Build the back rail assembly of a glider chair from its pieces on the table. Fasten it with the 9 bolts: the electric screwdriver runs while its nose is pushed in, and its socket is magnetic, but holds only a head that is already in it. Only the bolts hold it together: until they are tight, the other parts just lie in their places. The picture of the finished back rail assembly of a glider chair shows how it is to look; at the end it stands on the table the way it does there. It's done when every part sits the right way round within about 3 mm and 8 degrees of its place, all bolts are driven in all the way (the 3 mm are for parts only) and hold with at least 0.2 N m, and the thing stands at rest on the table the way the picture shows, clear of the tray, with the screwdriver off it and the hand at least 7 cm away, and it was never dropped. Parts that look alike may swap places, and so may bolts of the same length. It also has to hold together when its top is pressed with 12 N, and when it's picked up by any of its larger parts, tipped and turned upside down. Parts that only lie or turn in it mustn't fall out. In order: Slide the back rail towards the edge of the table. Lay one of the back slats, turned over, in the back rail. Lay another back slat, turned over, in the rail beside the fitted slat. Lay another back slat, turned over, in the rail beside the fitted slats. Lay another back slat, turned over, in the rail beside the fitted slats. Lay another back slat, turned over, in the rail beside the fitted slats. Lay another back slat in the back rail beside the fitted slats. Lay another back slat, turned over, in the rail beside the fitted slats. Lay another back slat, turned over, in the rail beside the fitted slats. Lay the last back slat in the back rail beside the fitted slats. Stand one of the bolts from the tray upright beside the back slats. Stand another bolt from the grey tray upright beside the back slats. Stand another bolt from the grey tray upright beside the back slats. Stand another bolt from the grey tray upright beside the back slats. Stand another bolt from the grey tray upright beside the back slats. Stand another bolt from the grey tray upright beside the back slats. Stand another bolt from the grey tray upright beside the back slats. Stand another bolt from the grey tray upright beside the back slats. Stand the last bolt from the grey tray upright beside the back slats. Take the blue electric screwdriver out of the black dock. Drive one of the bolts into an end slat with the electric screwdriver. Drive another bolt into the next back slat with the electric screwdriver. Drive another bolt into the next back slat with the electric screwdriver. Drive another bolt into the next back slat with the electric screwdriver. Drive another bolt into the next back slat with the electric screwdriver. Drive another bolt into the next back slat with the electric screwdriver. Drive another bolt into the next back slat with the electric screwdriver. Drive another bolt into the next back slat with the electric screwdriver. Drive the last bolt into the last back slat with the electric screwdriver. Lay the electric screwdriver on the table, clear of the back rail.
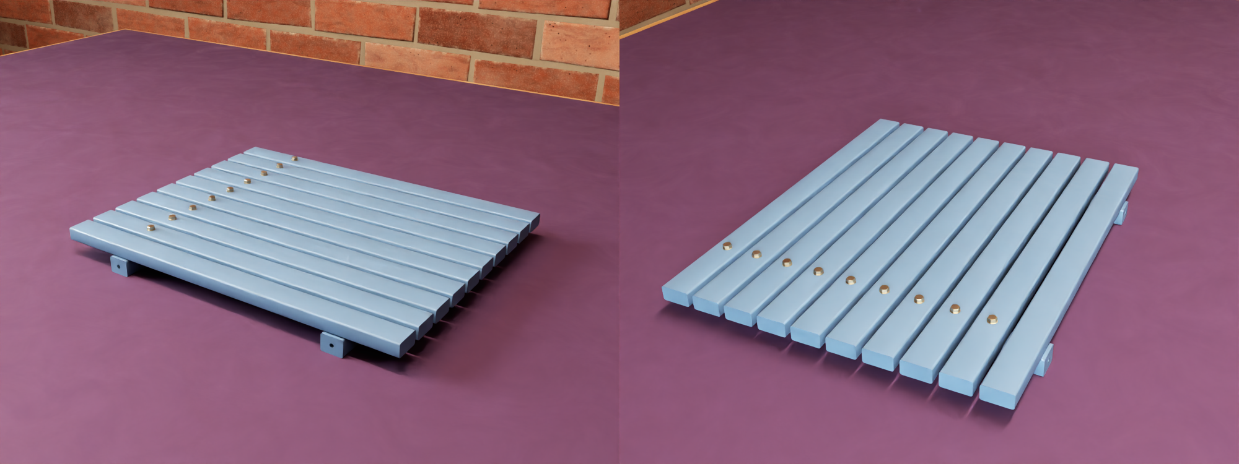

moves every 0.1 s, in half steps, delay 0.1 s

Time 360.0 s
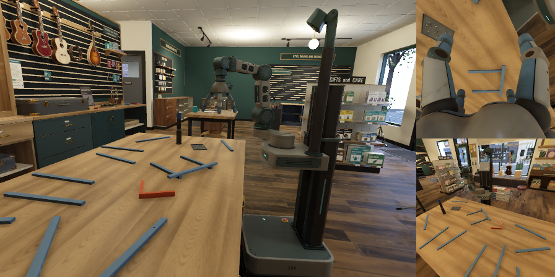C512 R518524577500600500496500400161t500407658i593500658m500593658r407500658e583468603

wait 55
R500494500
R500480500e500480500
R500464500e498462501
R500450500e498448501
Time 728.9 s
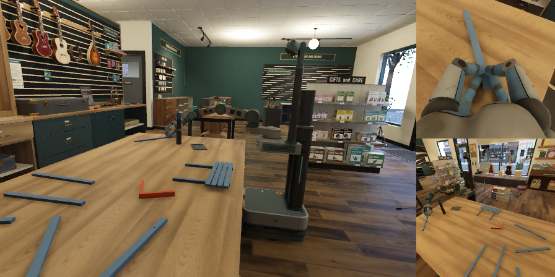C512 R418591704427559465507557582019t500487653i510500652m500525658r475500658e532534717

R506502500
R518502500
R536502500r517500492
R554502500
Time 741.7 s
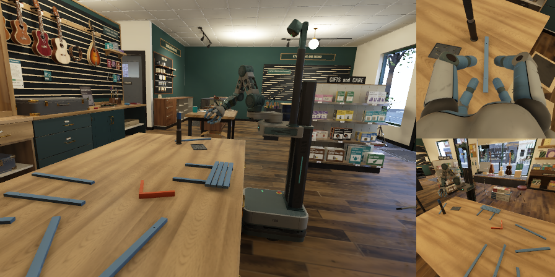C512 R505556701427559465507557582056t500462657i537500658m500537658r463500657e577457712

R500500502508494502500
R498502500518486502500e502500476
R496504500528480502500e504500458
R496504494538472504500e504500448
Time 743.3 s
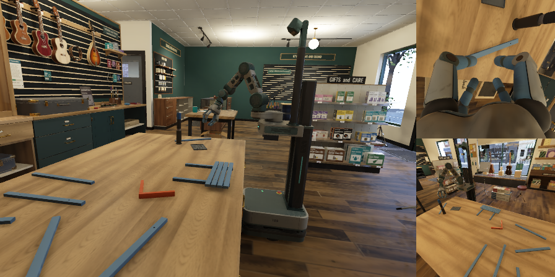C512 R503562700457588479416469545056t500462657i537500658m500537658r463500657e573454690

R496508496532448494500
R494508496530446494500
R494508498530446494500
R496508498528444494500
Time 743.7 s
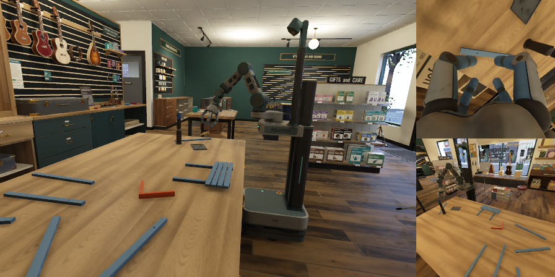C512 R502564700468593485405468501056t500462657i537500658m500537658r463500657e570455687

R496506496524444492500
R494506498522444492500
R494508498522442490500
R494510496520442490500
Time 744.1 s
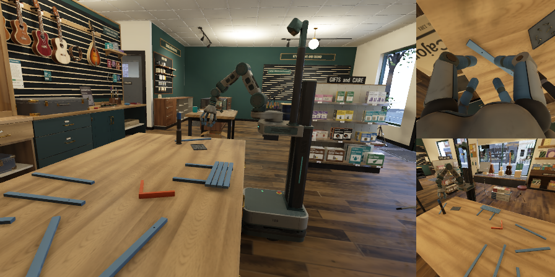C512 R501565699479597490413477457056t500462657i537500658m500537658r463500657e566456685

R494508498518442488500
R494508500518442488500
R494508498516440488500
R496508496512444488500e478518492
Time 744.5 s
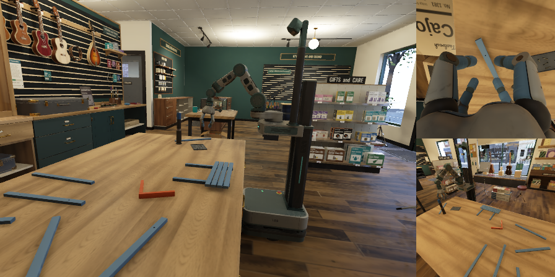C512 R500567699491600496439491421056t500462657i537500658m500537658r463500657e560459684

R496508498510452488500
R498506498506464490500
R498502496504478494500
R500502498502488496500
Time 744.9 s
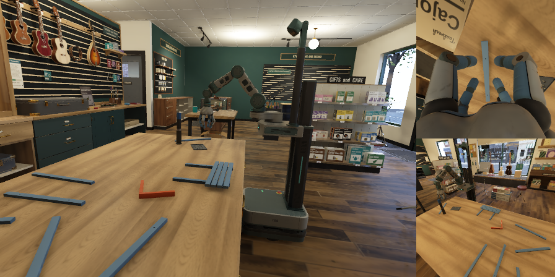C512 R500569699499600499463499407056t500462657i537500658m500537658r463500657e556461683

hold
hold
hold
hold
hold
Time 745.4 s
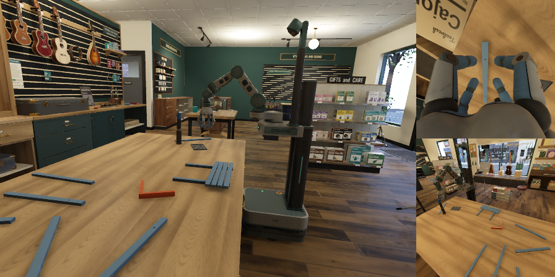C512 R500569698500600500465500406056t500462657i537500658m500537658r463500657e556462683

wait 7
R498500500
R496504498
R490512496
R480524492
R470532488
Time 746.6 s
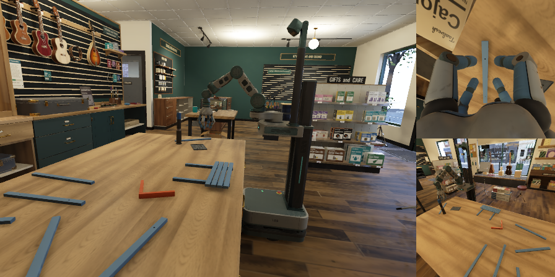C512 R498570698500600500465500406056t500462657i537500658m500537658r463500657e553464683

R466538486
R464540484
R464540484
R464540482
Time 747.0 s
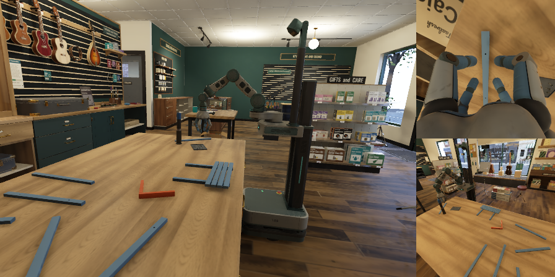C512 R491579695501600500465500406056t500462657i537500658m500537658r463500657e546471683

R468540484
R472538488
R482532492
R490528496
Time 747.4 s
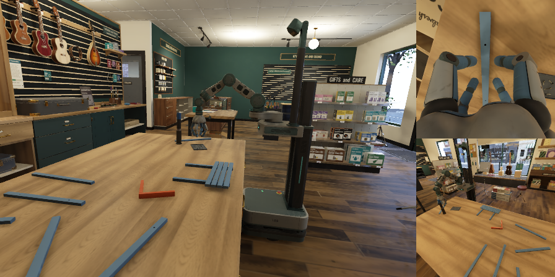C512 R484587692501600500465500406056t500462657i537500658m500537658r463500657e540479683

R496524498
R498520500
R500514500
R500506500
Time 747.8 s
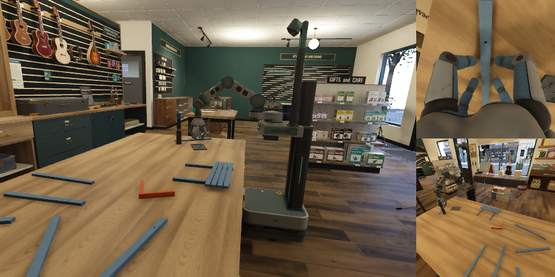C512 R483592691500600500465500406056t500462657i537500658m500537658r463500657e538481683

R500502502
hold
hold
R500500500
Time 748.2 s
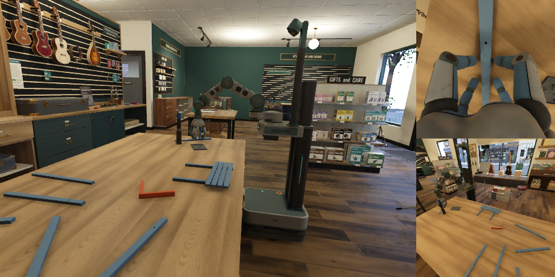C512 R483593692500600500465500406056t500462657i537500658m500537658r463500657e538481683

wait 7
Rt500505500i494500500m500495500r505500500
R500500498
Rt500505500i494500500m500495500r505500500
Rt500505500i494500500m500495500r505500500
Rt500505500i494500500m500495500r505500500
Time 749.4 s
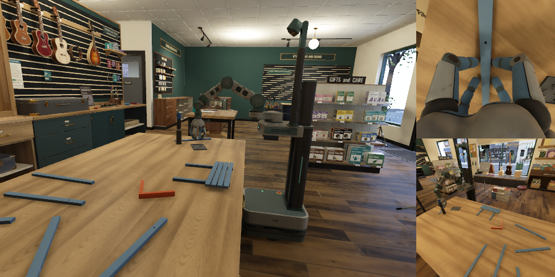C512 R483593691500600500465500406046t500468657i531500658m500532658r468500657e538482683

Rt500505500i494500500m500495500r505500500
Rt500505500i494500500m500495500r505500500
Rt500505500i494500500m500495500r505500500
Rt500501500i499500500m500495500r505500500
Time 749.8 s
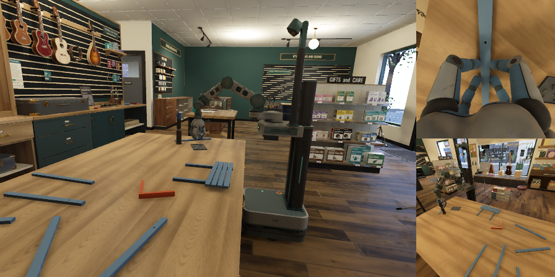C512 R483593691500600500465500406034t500474658i525500658m500526658r473500657e538481683

Rt500499500m500494500r499500500
Rt500505498i491500496m500494497r506500497
Rt500511495i483500492m500487493r514500493
Rt500514494i480500490m500483491r519500491
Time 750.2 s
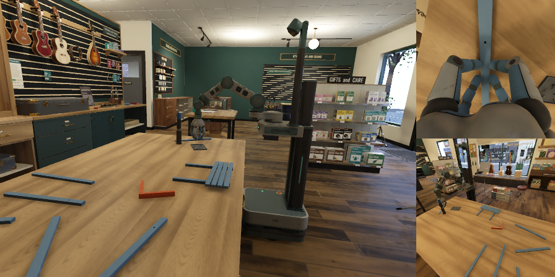C512 R483592691500600500465500406026t500477657i521500657m500522657r477500656e538481683

Rt500507497i490500496m500492496r510500496
Ri489500495m500492496r509500496
Rt500506498i488500495m500491496r510500496
Rt500507497i487500494m500489495r512500495
Rt500508496i486500493m500488494r513500494
Rt500509496i485500492m500487493r514500493
Rt500510496i483500492m500486493r515500493
Rt500510495i482500491m500485492r516500492
Rt500511495m500484492r517500492
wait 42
R500502500
R500498500
R500492500
R502480500r517500491
R506468502
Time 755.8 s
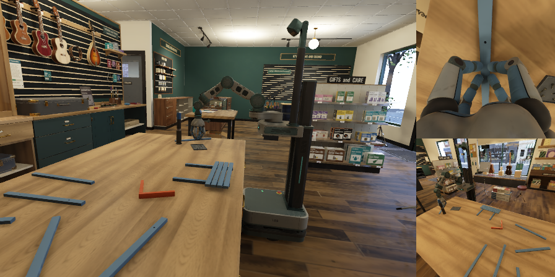C512 R483591691500600500465500406022t500479656i519500656m500519656r479500656e539480683

R518456502
R534446502
R554436498500498500500
R568432498500496500500
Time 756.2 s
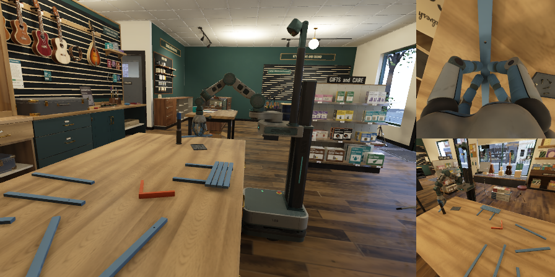C512 R489581691500600500465500406022t500479656i519500656m500519656r479500656e547470682

R576432499e574440482
R580436501500496498500
R586446499
R592460499500496498500
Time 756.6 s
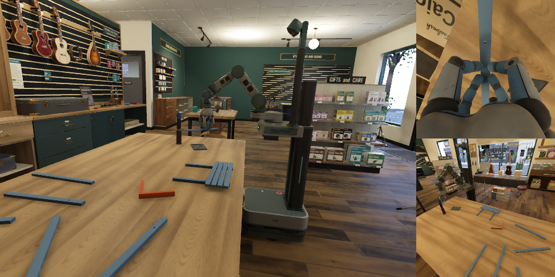C512 R505567691499600500468500405022t500479656i519500656m500519656r479500656e563457678

R600476499500496498500i482500490
R604486497500496498500
R606494499500496498500
R606500499500496498500
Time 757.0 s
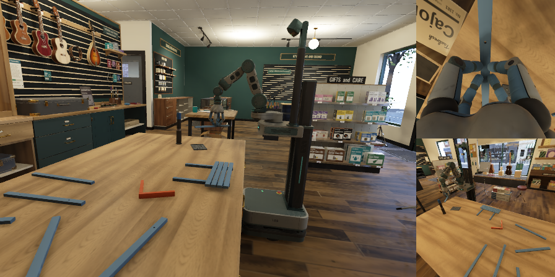C512 R529562691499600500470500404022t500479656i519500656m500519656r479500656e581449674

R596502497500496498500e566486472
R580500495
R556500496500498498500
R534500500e522498482
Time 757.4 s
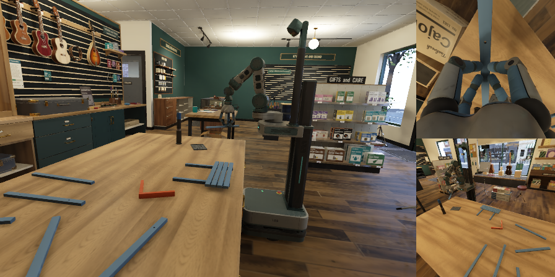C512 R545563690499600500472500404022t500479656i519500656m500519656r479500656e593447669

hold
hold
R500500502
hold
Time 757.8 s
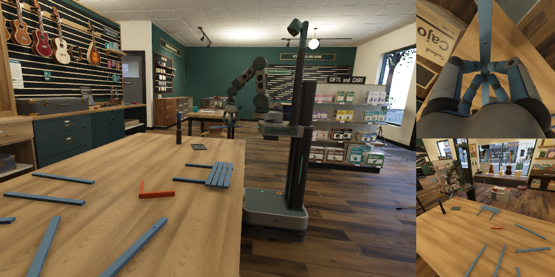C512 R548563690500600500473500404022t500479656i519500656m500519656r479500656e594447667

hold
hold
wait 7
B500500501
R500498496500498500500 B498500506
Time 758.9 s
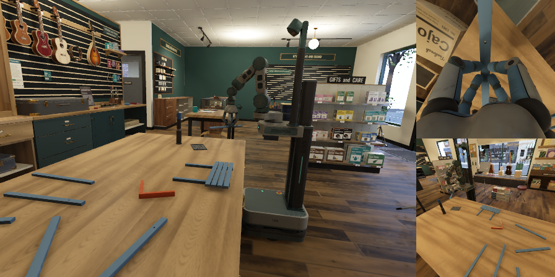C512 R548563690500600500473500404022t500479656i519500656m500519656r479500656e594447667

R500498490 B496500513
R502498482500496500500 B494500521
R500500478500494500500 B492500527
R501500478500494500500 B490500533
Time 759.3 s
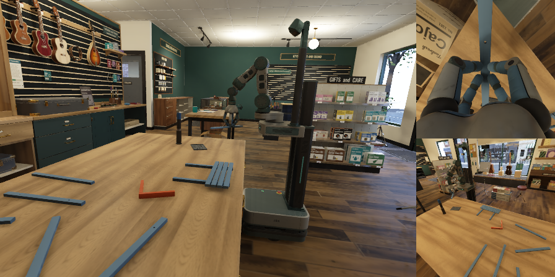C512 R551563681500600500481500402022t500479656i519500656m500519656r479500656e599447663

R503500478500494500500 B488500539
R503500480500494500500 B486499546
R504498480500494502500 B484499551
R505498480500494502500 B482499555
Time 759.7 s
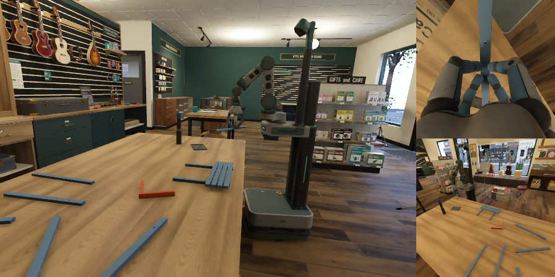C512 R558563665500600500496500400022t500479656i519500656m500519656r479500656e610447654

R505500485500496500500 B481499560
R504500484500496500500 B480499565
R504498485500496500500 B478499569
R507498485500496500500 B477498573
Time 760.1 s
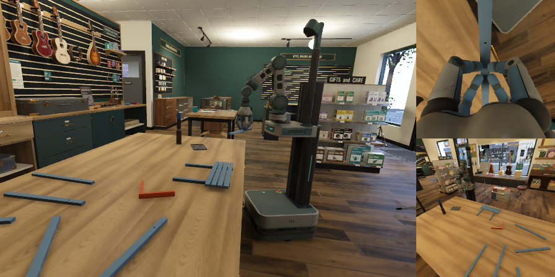C512 R573563644500600500518500402022t500479656i519500656m500519656r479500656e627447645

R507498488500496500500 B476498577
R507500490498496499500 B475498578
R506500494 B475498580
R505500496499498502500 B474498582
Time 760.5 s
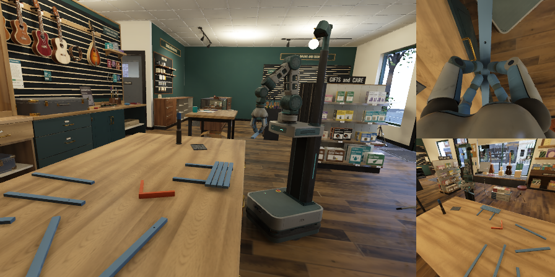C512 R598563625500600500543500410022t500479656i519500656m500519656r479500656e650447640

R503500495 B474498583
R503498497500498500500 B474498583
B474497584
B474497583
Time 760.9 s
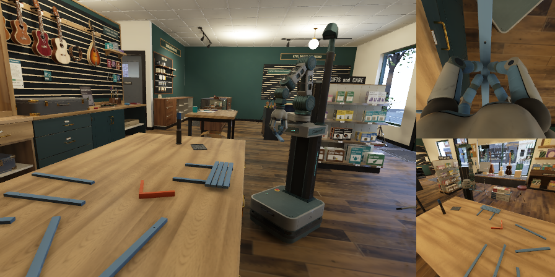C512 R628563612500600500566500425022t500479656i519500656m500519656r479500656e674447641

R500500503 B474498580
R495500504500502500500 B474498576
R492500505 B475498576
R495498503 B477498575
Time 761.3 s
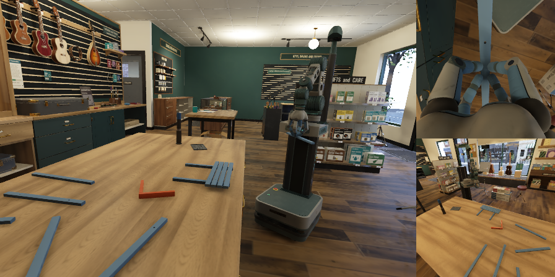C512 R658563609500600500582500443022t500479656i519500656m500519656r479500656e695447648

R495498503500502500500 B478498571
R490500502 B478498567
R487500505500504500500 B479498563
R487500504 B481498558
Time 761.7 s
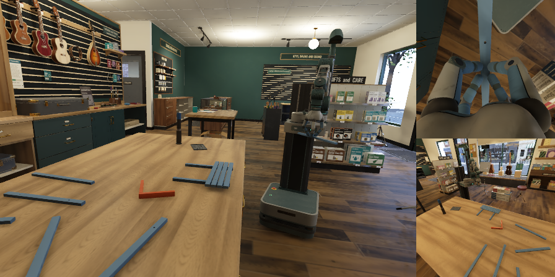C512 R683563612500600500592500461022t500479656i519500656m500519656r479500656e711447657

R484500502498504500500 B483498553
R482500501498504500500 B485498548
R482498501500504500500 B487499543
R482498500500506500500 B488499537
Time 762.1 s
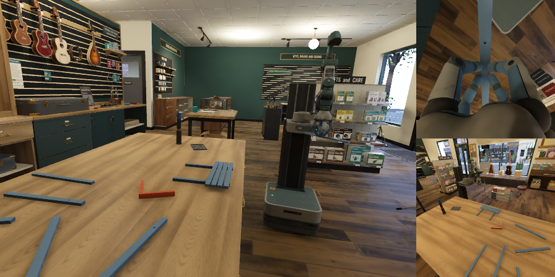C512 R699563618500600500597500474022t500479656i519500656m500519656r479500656e721447666

R482500499500506500500 B490499532
R482500501500504500500 B492499526
R480500499500504500500 B494499519
R478500500500506498500 B496499513
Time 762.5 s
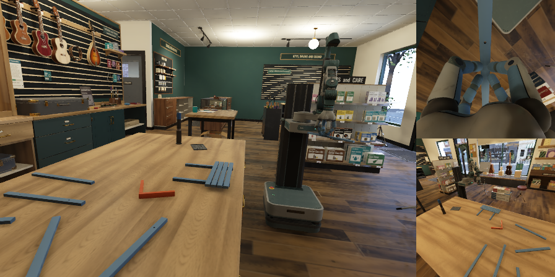C512 R705563622500600500598500479022t500479656i519500656m500519656r479500656e724447670

R478500500500506498500
R478500500500506500500 B501499502
R484500500 B505499501
R490500500500504500500 B509499502
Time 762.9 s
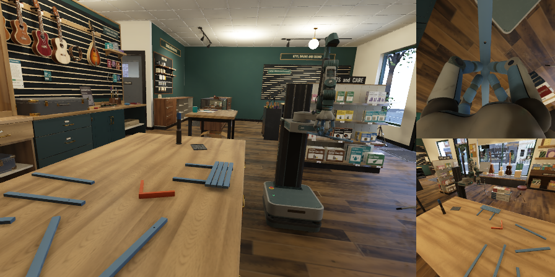C512 R702563623500600500597500476022t500479656i519500656m500519656r479500656e723447669

B512499503
B516499503
R502498500 B520499504
R502500498500498500500 B524499505
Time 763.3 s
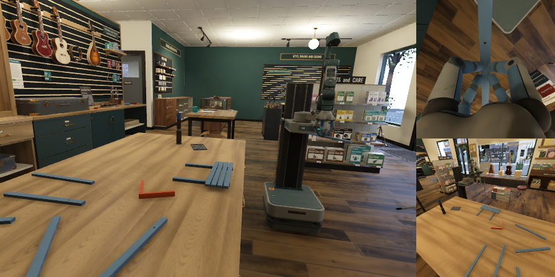C512 R699563617500600500597500474022t500479656i519500656m500519656r479500656e721447662

R504500500 B527500506
R504500500 B531500508
R504498500 B534500508
R502500498 B538500507
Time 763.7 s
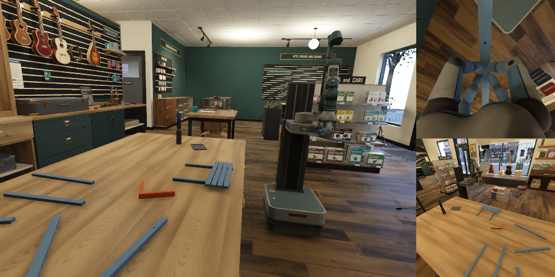C512 R698563604500600500597500475022t500479656i519500656m500519656r479500656e719447649

B541500507
B545501507
B548501507
B550501506
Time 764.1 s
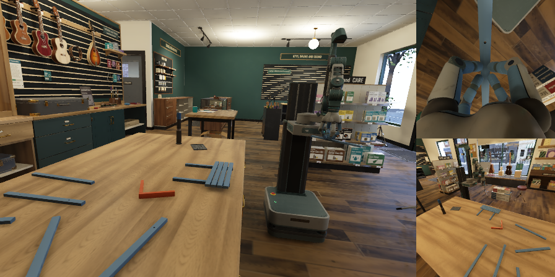C512 R695563583500600500597500475022t500479656i519500656m500519656r479500656e716447629

B553501505
B556501504
R498500498 B559501503
B561502502
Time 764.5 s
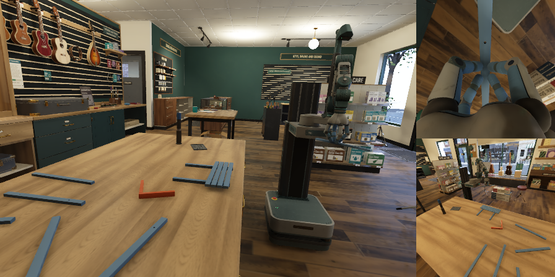C512 R691563561500600500597500475022t500479656i519500656m500519656r479500656e712447605

B563502502
R498500500500502500500 B565501499
R494500500 B567501497
R492500500 B568501498
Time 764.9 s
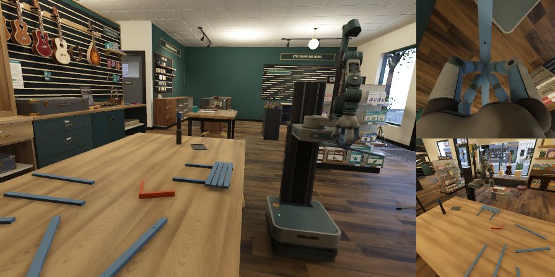C512 R686563529500600500597500475022t500479656i519500656m500519656r479500656e707447576

B570501499
R500498500 B571501498
B572501498
B573501498
